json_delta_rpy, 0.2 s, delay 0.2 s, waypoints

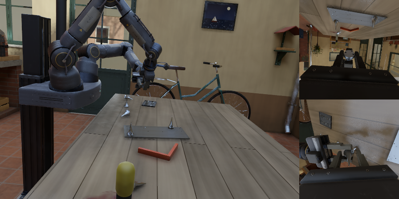R 440 4 208, -16 53 -83, 23 -80 -55, 44. L 438 11 200, 26 -91 -32, 96 27 -1, 32. Base. Camera 498 -1214 415, -2 97 -23, 99 4 9

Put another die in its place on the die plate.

{"right": {"position": {"x": -0.2, "y": 1.9, "z": -2.7}, "grip": 0.03}, "left": {"position": {"x": 0.5, "y": -0.1, "z": 0.1}, "grip": 0.20}, "base": {"forward": -0.1, "left": 0.3, "turn_left": 0.0}}
